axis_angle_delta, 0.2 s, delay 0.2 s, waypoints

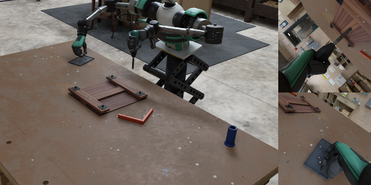R 550 -292 775, -10 21 -97, 92 39 -1, 0, tips 17 36 106, 19 58 108, 7 43 74, -9 41 66, -21 39 59. L 598 246 1021, 69 71 -10, -68 70 21, 0, tips 36 -65 102, 20 -36 73, 5 -36 73, -9 -31 71, -22 -29 69. Base. Camera 1787 1589 1714, -60 -65 -47, -75 66 5

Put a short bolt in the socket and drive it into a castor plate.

right position: -0.5 1.5 -0.6; rotation: -0.01 0.02 1.00 2.8; gripper: 0.0; thumb: 0.0 0.0 0.0; middle: 0.0 0.0 0.0; ring: 0.0 0.0 0.0; little: 0.0 -0.1 -0.1
left position: 0.0 0.0 0.0; rotation: -0.46 0.13 0.88 1.0; thumb: -0.2 -0.9 -0.6; index: 0.0 -0.9 -2.2; middle: 0.0 -0.8 -2.2; ring: 0.0 -0.8 -2.4; little: -0.2 -1.1 -2.5
base: 0.0 -0.1 0.0
